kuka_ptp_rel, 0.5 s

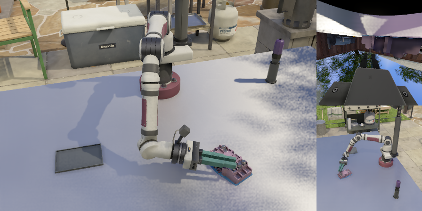R joints 20 77 76 60 98 -3, 524 69 62, 40 91 -12, -92 40 0, 10. Camera 1089 -298 744, -78 21 -59, 27 96 -1

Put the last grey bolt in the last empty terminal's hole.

PTP_REL {A1 0.00, A2 0.52, A3 -0.30, A4 0.16, A5 0.04, A6 -1.22}
GRIP(6.4)
